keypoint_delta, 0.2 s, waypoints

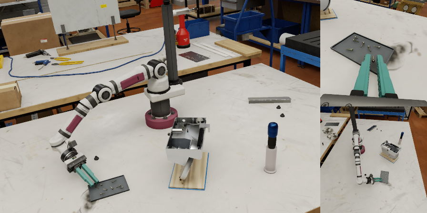R -341 794 979, 67 41 -62, -68 0 -73, 13. Camera 818, -4 45 89, 99 10 0

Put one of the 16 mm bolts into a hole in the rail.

R503505495500500502501500502
